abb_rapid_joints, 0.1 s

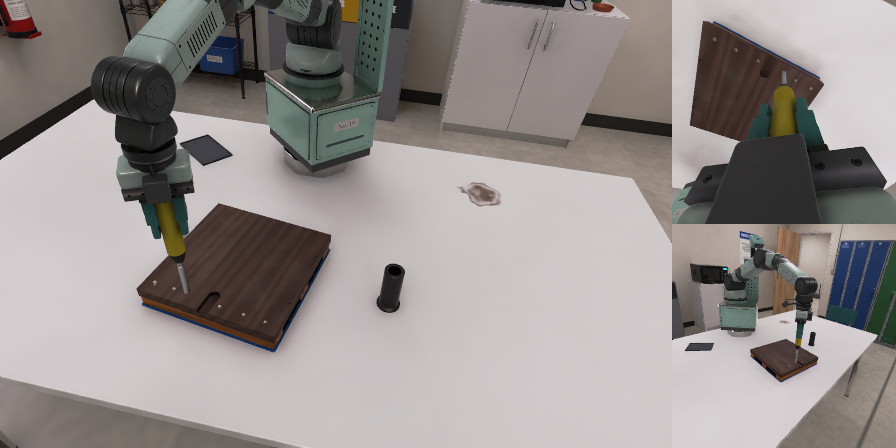R joints -41 59 -7 54 7 68 -39, 509 368 230, 0 0 -100, 96 -28 0, 30. Camera 597 930 684, -45 -62 -65, -83 55 5
MoveAbsJ [-41.0,58.6,-7.2,53.7,6.9,68.0,-39.1], vmax, fine, tool0;
g_MoveTo 30.1;

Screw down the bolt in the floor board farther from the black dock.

MoveAbsJ [-38.9,58.7,-7.0,53.3,6.7,68.1,-41.1], vmax, fine, tool0;
g_MoveTo 0.4;
